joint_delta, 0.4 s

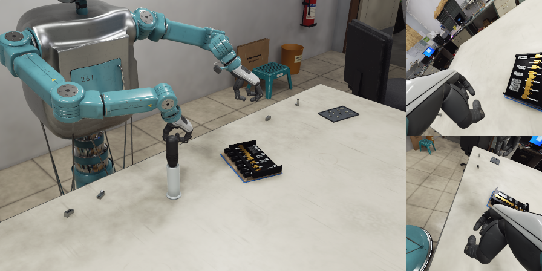R joints 82 1 -86 71 86 -68 5, 438 101 77, -37 -17 -91, 32 90 -30, 6, tips 18 32 106, 18 63 108, 6 43 74. L joints 51 66 -39 118 40 -95 76, 500 400 162, 0 0 -100, -77 -64 0, 7, tips 18 -32 106, 18 -63 108, 6 -44 75. Torso joints 254. Base. Camera 1486 -696 823, -65 58 -48, 66 75 0

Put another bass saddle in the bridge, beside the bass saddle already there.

R500497500495501499499501t500500500i500500500m500500500 L499501501498501503499501t500500500i500500500m500500500 B476459499
